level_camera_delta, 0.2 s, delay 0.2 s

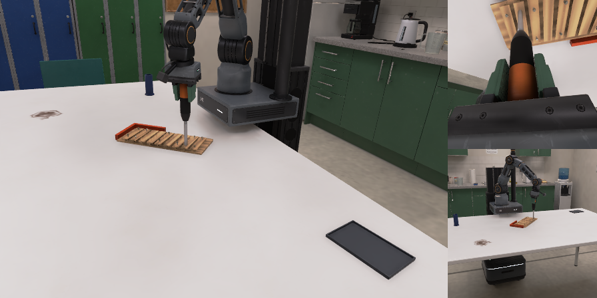R -111 282 1025, 5 99 15, -96 1 29, 33. Base. Camera 469, 1 41 91, 100 -3 0

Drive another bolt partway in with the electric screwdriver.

R485501505496500490467 B500500500
